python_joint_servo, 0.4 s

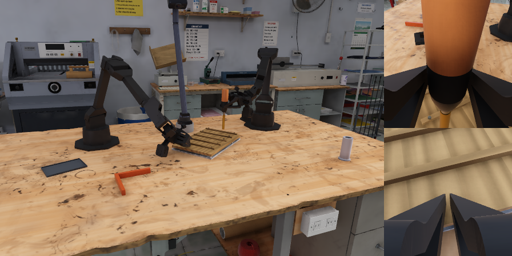R joints 37 25 106 61 56 -118, 321 -91 796, -32 67 -67, 90 43 0, 4. L joints 43 -7 132 107 37 55, 287 97 955, 16 -93 -32, -99 -17 -1, 30. Camera 1417 -471 1230, -90 33 -29, 34 94 1
right.servo_j([0.640, 0.444, 1.857, 1.063, 0.981, -2.066])
right.gripper.move(0.004)
left.servo_j([0.755, -0.124, 2.310, 1.869, 0.637, 0.958])
left.gripper.move(0.030)

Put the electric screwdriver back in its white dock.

left.servo_j([0.749, -0.151, 2.296, 1.803, 0.630, 1.045])
left.gripper.move(0.019)
